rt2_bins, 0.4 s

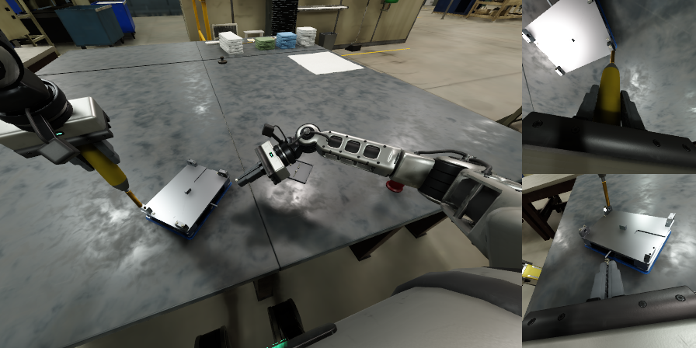R 444 -78 84, -1 88 -47, 100 1 0, 2. L 463 191 220, 30 6 -95, -18 98 0, 34. Base. Head -18 47. Camera 115 -25 461, 65 -21 -73, -31 -95 0

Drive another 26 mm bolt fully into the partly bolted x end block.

0 128 128 128 128 128 128 255 128 128 128 128 128 128 255 128 128 128 128 128
